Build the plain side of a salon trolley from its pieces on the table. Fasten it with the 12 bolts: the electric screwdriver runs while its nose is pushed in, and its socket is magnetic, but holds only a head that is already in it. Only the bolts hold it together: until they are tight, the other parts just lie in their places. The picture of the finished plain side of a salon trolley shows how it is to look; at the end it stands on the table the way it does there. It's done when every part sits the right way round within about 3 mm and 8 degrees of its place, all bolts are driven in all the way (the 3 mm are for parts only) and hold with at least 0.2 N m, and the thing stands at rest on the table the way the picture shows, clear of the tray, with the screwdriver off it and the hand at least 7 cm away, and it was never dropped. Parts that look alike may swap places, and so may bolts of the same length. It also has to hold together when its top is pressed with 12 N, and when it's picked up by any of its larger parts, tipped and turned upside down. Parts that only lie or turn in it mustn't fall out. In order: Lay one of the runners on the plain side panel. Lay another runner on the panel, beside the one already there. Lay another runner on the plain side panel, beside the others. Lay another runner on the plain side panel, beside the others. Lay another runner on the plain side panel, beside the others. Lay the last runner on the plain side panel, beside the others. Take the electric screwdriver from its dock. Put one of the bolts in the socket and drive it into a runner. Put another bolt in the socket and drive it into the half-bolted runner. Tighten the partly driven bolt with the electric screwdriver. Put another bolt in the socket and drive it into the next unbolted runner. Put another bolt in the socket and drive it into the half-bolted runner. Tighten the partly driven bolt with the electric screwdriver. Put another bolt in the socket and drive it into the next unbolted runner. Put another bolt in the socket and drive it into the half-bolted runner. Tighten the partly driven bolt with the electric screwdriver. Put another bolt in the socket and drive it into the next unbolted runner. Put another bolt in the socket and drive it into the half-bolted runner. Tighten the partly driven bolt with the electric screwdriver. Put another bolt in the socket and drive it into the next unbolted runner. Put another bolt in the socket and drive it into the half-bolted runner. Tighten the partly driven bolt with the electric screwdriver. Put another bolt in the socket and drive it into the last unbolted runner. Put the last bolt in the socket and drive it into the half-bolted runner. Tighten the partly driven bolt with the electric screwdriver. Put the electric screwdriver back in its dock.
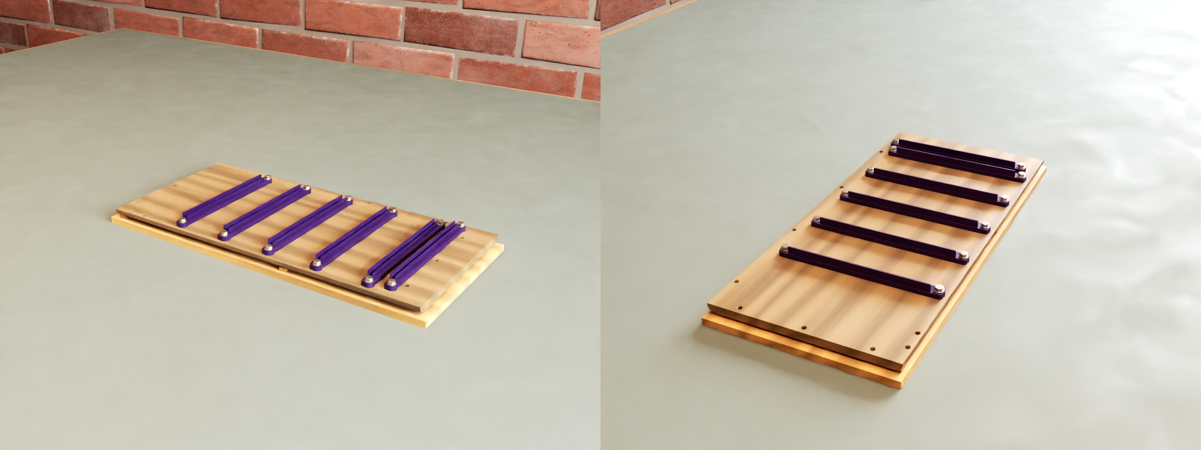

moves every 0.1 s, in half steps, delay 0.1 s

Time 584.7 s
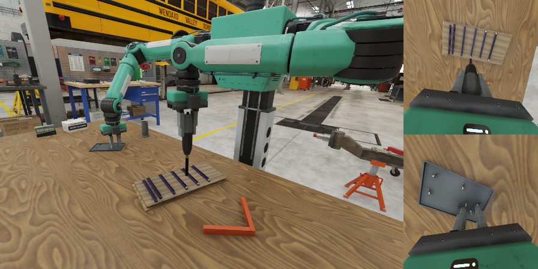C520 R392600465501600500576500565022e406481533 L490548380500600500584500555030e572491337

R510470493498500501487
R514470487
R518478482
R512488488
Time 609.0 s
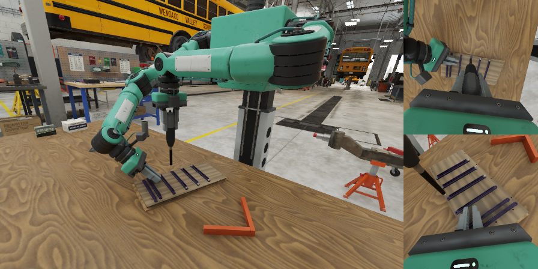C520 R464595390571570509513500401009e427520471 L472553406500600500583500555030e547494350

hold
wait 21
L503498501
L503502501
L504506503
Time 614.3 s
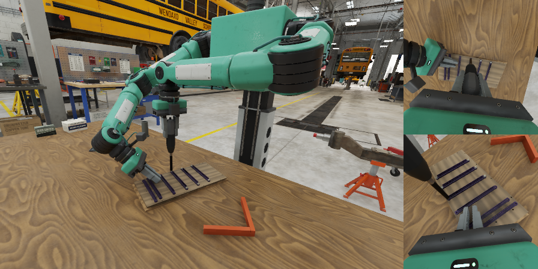C520 R464595390571570509513500401009e427520471 L473559406500600500583500555030e547498351

hold
hold
hold
hold
hold
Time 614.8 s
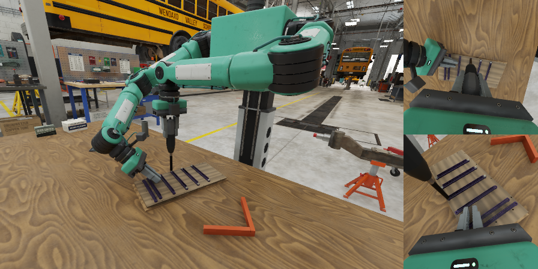C520 R464595390571570509513500401009e427520471 L473559406500600500583500555030e547498351

hold
hold
hold
hold
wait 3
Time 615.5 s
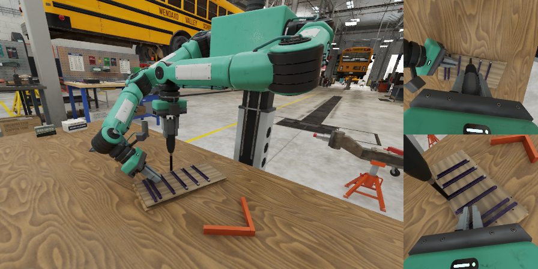C520 R464595390571570509513500401009e427520471 L473559406500600500583500555030e547498351

L501498502
L499500503
hold
hold
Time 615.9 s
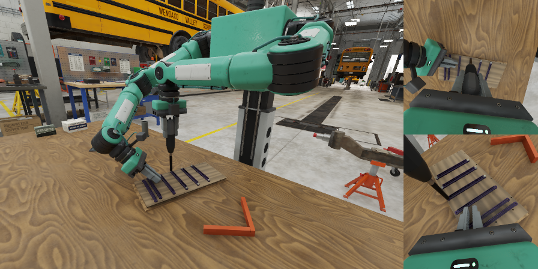C520 R464595390571570509513500401009e427520471 L472560406500600500583500555030e547498351

L501498502
hold
L499498503
hold
L501500502
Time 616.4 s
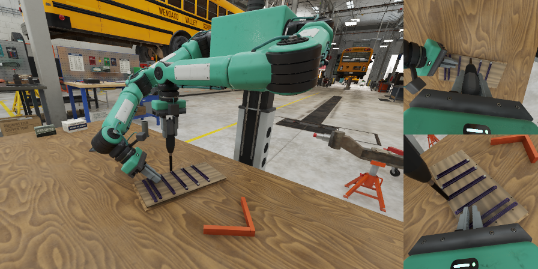C520 R464595390571570509513500401009e427520471 L472560406501600499583499555030e546498352

L504500500
L506498499
hold
hold
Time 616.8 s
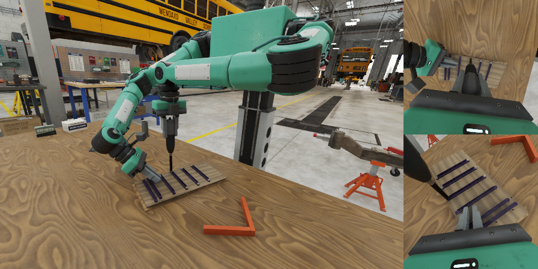C520 R464595390571570509513500401009e427520471 L472560406500600500583500555030e547498351

hold
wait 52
R503500501
R503504501 L503502501
R503506501 L503506501
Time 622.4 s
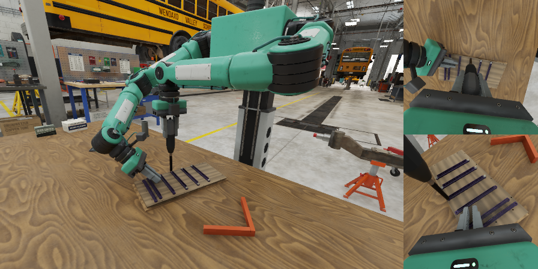C520 R464595390571570509513500401009e427520471 L472560406500600499583500555030e547498351

L503510501
L503510501
hold
hold
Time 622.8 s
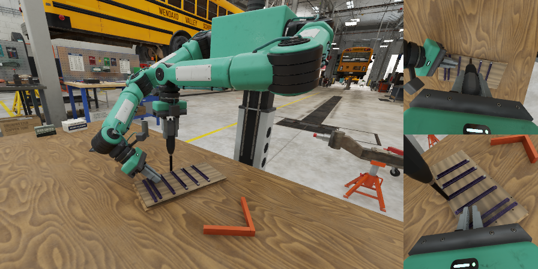C520 R464595390571570509513500401009e428520471 L472560406500600499583500555030e547498351

L502506499
R502506504
hold
L503506501
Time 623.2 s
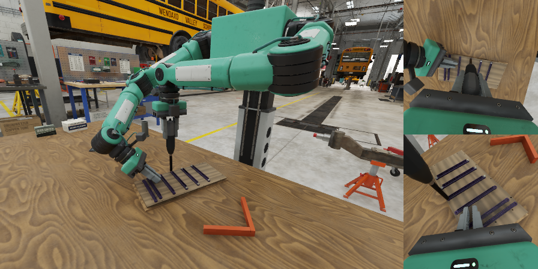C520 R464595390571570509513500401009e428520471 L472560406500600500583500555030e547498351

L503508501
hold
hold
hold
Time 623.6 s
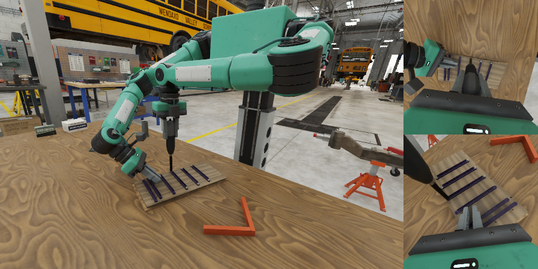C520 R464595390571570509513499401009e428520471 L472561406500600499583500555030e547498351

hold
hold
L503508501
hold
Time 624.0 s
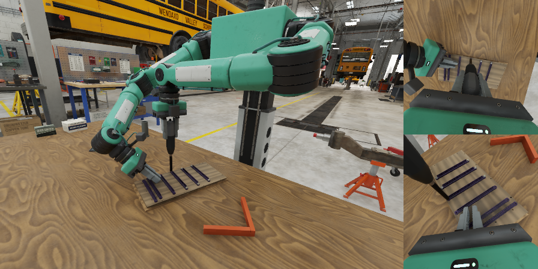C520 R464595390571570509513499401009e428520471 L472561406500600499583500555030e547498351

hold
hold
hold
hold
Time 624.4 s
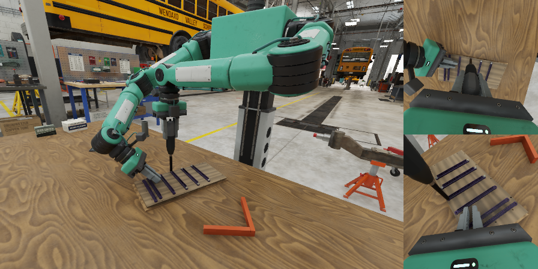C520 R464595390571570509513499401009e428520471 L472561406500600499583500555030e547499351

hold
hold
L503508501
hold
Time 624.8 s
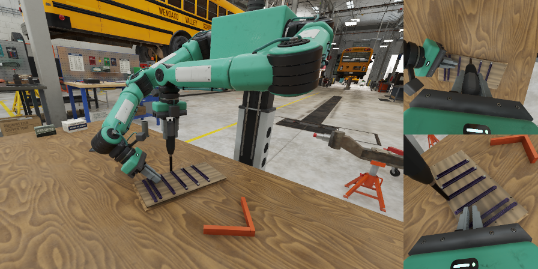C520 R464595390571570509513499401009e428520471 L472561406500600499583500555030e547499351

hold
hold
L501506502
hold
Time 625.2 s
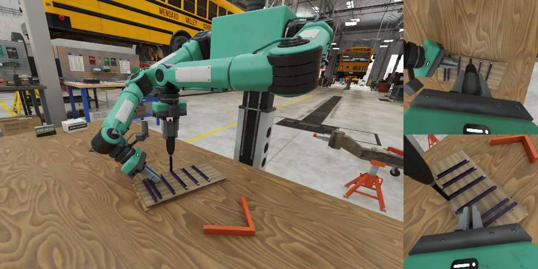C520 R464595390571570509513500401009e428520471 L472561406500600499583500555030e547499351

L503506501
L503506501501500502500
hold
L503508501
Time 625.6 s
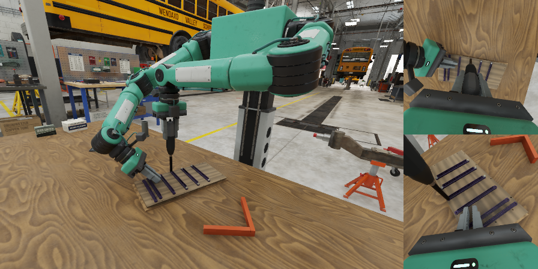C520 R464595390571570509513500401009e428520471 L472561406500600499583500555030e547499351

hold
hold
hold
hold
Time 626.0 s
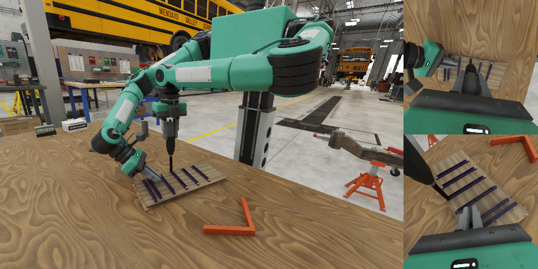C520 R464595390571570509513500401009e428520471 L472561406500600499583500555030e547499351

hold
hold
hold
hold
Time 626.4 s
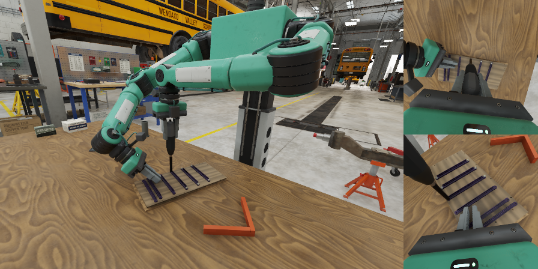C520 R464595390571570509513500401009e428520471 L472561406500600499583500555030e547499351

hold
L501506502
hold
hold
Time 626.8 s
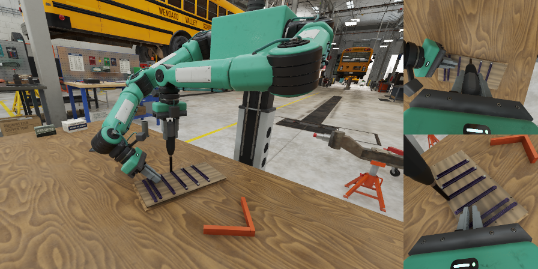C520 R464595390571570509513500401009e428520471 L472561406500600499583500556030e547499352

hold
hold
hold
hold
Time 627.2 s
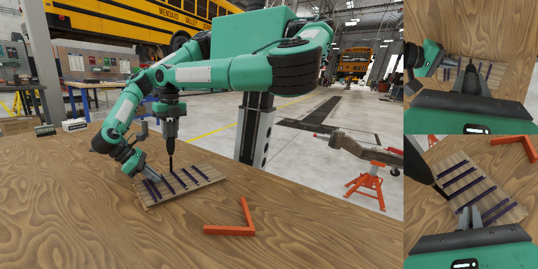C520 R464595390571570509513500401009e428520471 L472561406500600499583500555030e547499351

L503496501
L503480501
L505464496
L509448487
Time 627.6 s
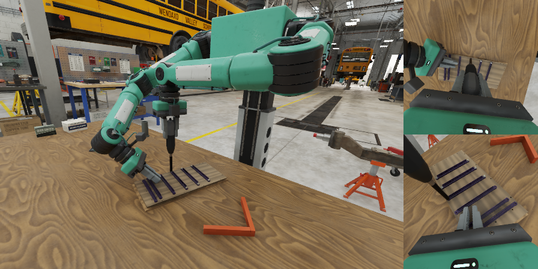C520 R464595390571570509513500401009e428520471 L473558406500600500583500555030e547497350

L526462466
L542484444
L548496433
L547498431
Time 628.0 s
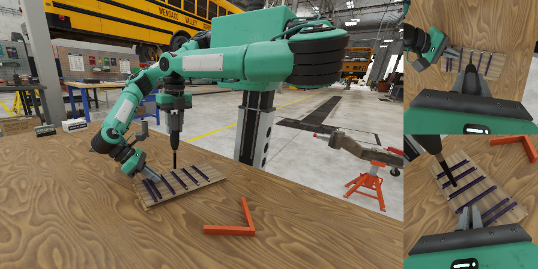C520 R464595390571570509513499401009e428520471 L480553395500600500583500555030e557493344

L544498435
L542498440
L534498455
L522498472
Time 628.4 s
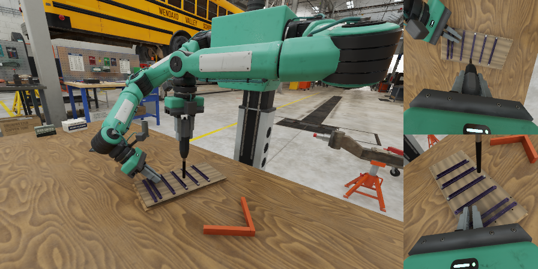C520 R464595390571570509513499401009e428520471 L488553383500600500583500555030e568492339

L510498489
L504498498
hold
hold
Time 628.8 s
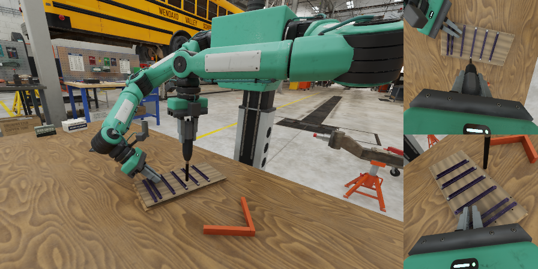C520 R464595390571570509513499401009e428520471 L490553380500600500583500555030e572492338

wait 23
L500498500
L500510500
L501522502
L501524502
L501518502499500503500
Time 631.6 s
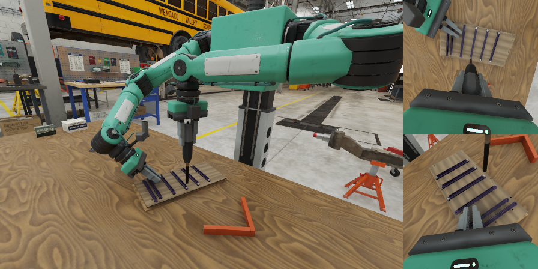C520 R464595390571570509513499401009e428520471 L490557380500600500583500555030e572494338

L501512502
L503506501
hold
hold
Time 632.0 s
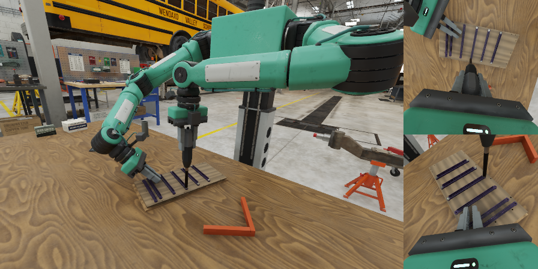C520 R464595390571570509513499401009e428520471 L490560380499600500583501555030e573495338

hold
hold
hold
hold
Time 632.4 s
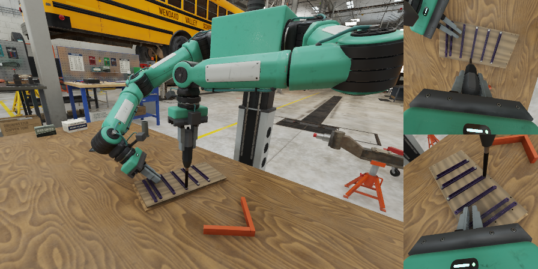C520 R464595390571570509513499401009e428520471 L490560380499600500583501555030e573495338

hold
hold
hold
hold
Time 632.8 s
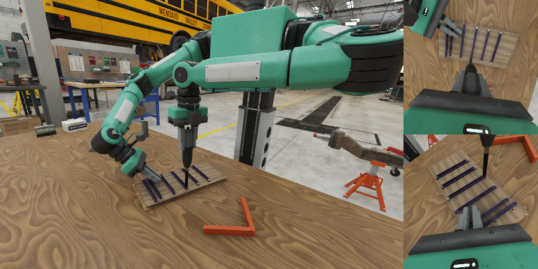C520 R464595390571570509513499401009e428520471 L490560380499600500583501555030e573495338

hold
hold
hold
hold
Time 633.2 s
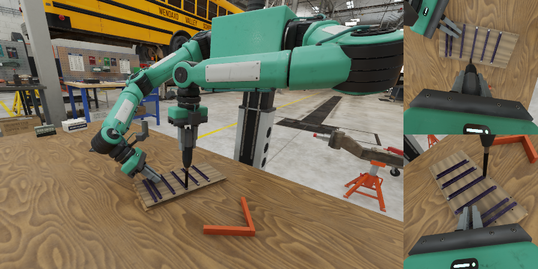C520 R464595390571570509513499401009e428520471 L490560380499600500583501555030e573495338

hold
L502500499
hold
hold
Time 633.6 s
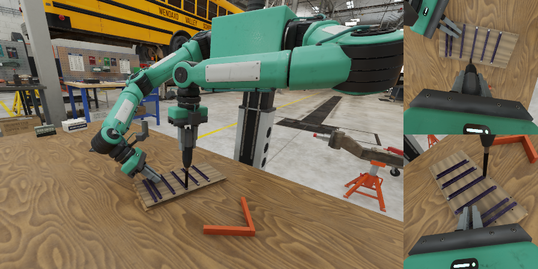C520 R464595390571570509513499401009e428520471 L490560380499600500583501555030e573495338

L504500500
hold
L505500502
hold
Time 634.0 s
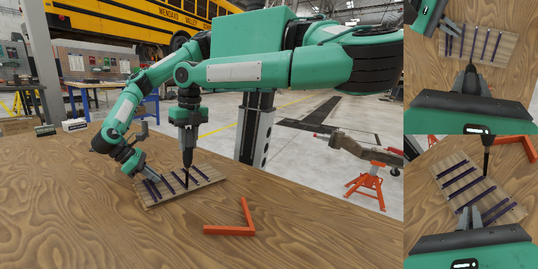C520 R464595390571570509513499401009e428520471 L490560380499600500583501555030e573495338

L501500502
L499500503
L497500504
hold
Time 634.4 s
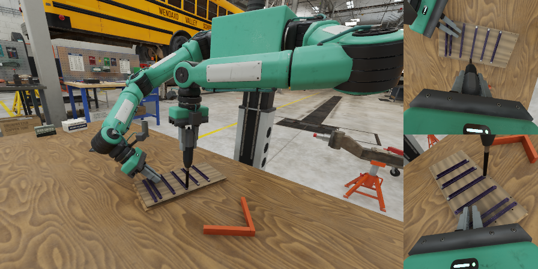C520 R464595390571570509513499401009e428520471 L490560380499600499583501555030e573495338

L498500501
hold
hold
hold
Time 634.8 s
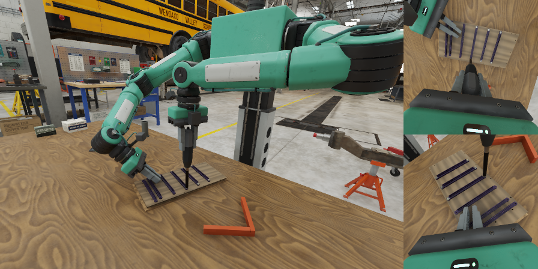C520 R464595390571570509513499401009e428520471 L490560380499600500583501555030e573495338

hold
hold
hold
hold
